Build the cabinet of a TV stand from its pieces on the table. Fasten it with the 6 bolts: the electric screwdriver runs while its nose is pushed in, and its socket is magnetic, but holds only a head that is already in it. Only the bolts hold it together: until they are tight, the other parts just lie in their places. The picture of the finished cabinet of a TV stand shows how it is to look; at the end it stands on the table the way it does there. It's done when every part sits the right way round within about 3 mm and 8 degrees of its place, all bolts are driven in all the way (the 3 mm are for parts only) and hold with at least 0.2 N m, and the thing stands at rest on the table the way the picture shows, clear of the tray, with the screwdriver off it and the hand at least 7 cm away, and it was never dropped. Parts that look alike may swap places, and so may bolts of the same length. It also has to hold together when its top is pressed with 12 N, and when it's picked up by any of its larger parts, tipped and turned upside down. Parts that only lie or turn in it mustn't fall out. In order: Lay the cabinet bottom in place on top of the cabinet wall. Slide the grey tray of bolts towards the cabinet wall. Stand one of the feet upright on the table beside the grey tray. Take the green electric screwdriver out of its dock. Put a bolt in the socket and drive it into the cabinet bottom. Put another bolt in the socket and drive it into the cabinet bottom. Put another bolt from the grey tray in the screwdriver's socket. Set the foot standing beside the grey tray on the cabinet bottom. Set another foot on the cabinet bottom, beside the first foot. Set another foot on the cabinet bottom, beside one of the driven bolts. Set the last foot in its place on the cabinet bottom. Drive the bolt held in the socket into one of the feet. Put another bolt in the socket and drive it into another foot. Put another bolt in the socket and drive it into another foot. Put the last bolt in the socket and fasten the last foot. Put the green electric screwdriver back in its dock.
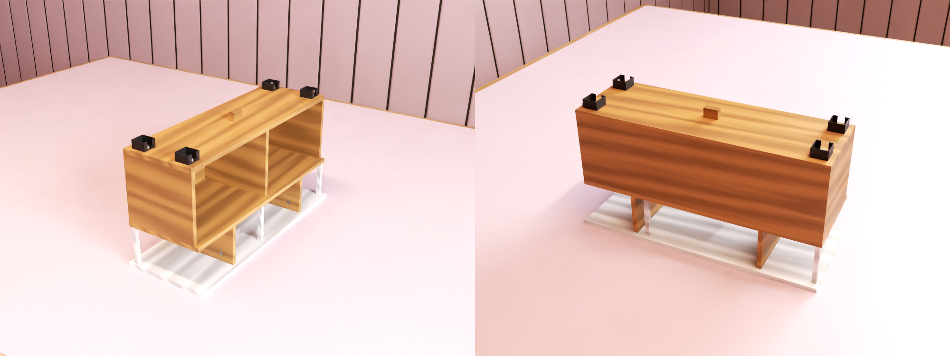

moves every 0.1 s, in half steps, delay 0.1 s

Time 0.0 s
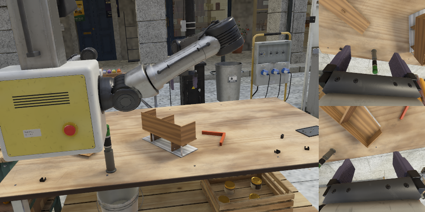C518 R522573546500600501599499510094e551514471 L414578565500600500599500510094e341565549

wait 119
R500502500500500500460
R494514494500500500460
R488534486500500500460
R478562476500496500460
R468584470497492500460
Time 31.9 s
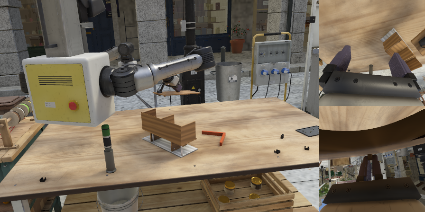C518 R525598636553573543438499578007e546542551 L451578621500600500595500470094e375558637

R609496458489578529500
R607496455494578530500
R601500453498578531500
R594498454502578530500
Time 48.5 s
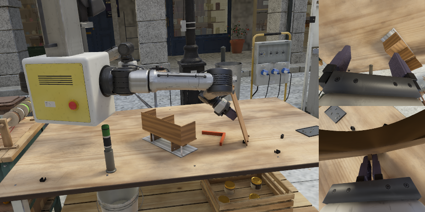C518 R589621567574561472464501407007e555559506 L451578621500600500595500470094e375558637

R511464500
R531466502
R562478507500498500500e500490506
R585490512
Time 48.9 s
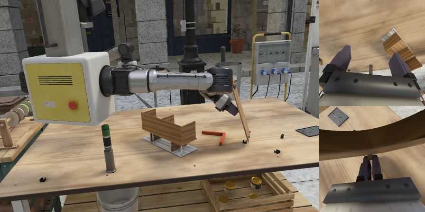C518 R592614568574561472464501407007e555558504 L451578621500600500595500470094e375558637

R596496512500496500500
R601496513501496501500
R602496512501496501500e502498538
R605496512500496500500
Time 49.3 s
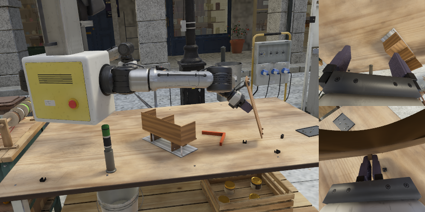C518 R611613570574562474466501406007e555557508 L451578621500600500595500470094e375558637

R605494515500496500500
R601500513501496501500
R591506512501496501500e493512574
R571516510500496500500
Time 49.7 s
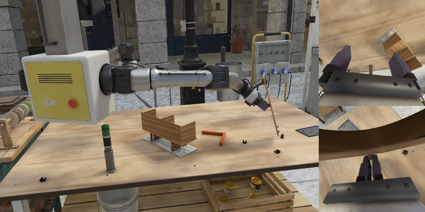C518 R632612573573563475468501405007e555559520 L451578621500600500595500470094e375557637

R541522509
R514526503
R503518500
hold
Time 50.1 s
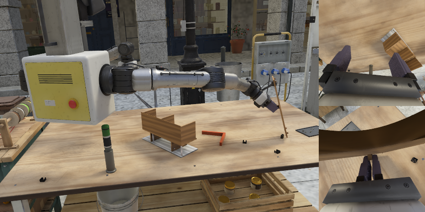C518 R642617575574564477469500405007e553562531 L451578621500600500595500470094e375558637

hold
hold
hold
hold
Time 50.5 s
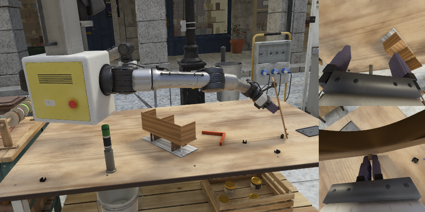C518 R642618575574563477469500405007e553563532 L451578621500600500595500470094e375558637

R500498500
hold
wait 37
R500504500
R500510500
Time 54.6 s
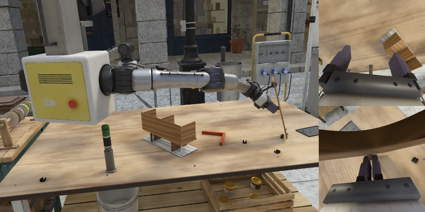C518 R642617574574563477469500405007e553563532 L451578621500600500595500470094e375558637

R500516500
R500518500
R497514500
R489506503
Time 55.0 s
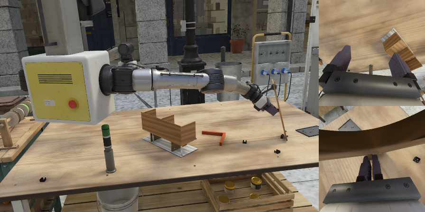C518 R642621575574563477469500405007e552564533 L451578621500600500595500470094e375558637

R478500506
R468500511
R459500514
R455500515
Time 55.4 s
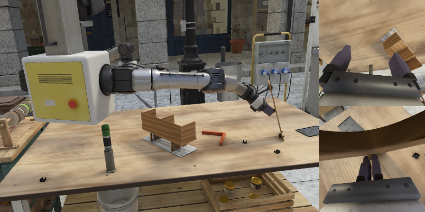C518 R637621576574563477470501405007e553563530 L451578621500600500595500470094e375558637

R454498517
R454500517
R454500517
R454500517
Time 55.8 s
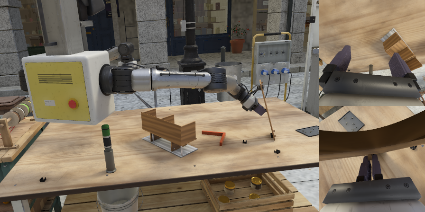C518 R627621579574563477470501405007e554562526 L451578621500600500595500470094e375558637

R452500518e501490493
R454500517
R454500517500500500500
R452500515
